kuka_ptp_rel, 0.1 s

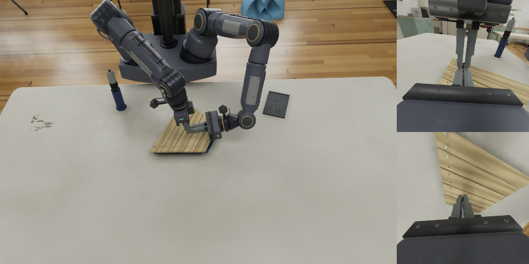R joints -24 61 13 68 -24 59 -51, 523 101 110, -1 15 -99, -100 -9 0, 6. L joints 27 62 9 84 55 70 35, 522 108 87, 8 -99 -15, -100 -8 0, 2. Torso joints 478. Base. Camera 1290 173 1011, -63 -2 -77, 1 100 -4

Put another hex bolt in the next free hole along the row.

R: GRIP(0.0)
L: GRIP(9.6)
